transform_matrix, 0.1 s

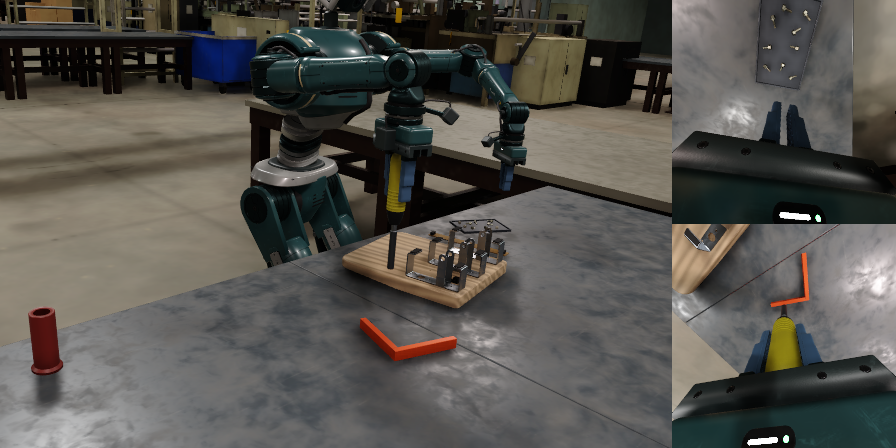R 513 -521 1045, 1 -1 -100, 87 -49 1, 33. L 469 279 879, 0 1 -100, -71 71 1, 10. Base. Camera 979 -1503 1353, -48 81 -33, 85 53 5
right matrix: 0.491 0.871 0.007 0.513 0.871 -0.491 -0.006 -0.521 -0.002 0.009 -1.000 1.045; gripper: 0.033
left matrix: -0.705 -0.709 0.002 0.469 -0.709 0.705 0.010 0.279 -0.009 0.005 -1.000 0.879; gripper: 0.010
base: 0.000 0.000 0.000

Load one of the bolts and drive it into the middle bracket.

right matrix: 0.490 0.872 0.008 0.513 0.872 -0.490 -0.006 -0.521 -0.001 0.009 -1.000 1.046; gripper: 0.000
left matrix: -0.550 -0.835 -0.003 0.452 -0.835 0.550 0.002 0.241 0.000 0.003 -1.000 0.855
